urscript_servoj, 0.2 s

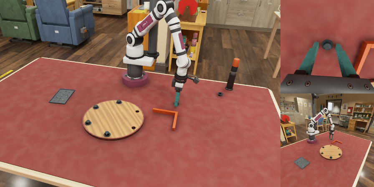R joints -59 40 115 -10 31 145, 185 301 17, 0 -4 -100, 100 -3 0, 46. Camera 1225 368 724, -81 -22 -54, -27 96 1
servoj([-1.0319, 0.6992, 2.0047, -0.1744, 0.5448, 2.5306])
rq_move(108)

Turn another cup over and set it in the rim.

servoj([-1.0153, 0.6902, 2.0331, -0.1140, 0.4882, 2.4866])
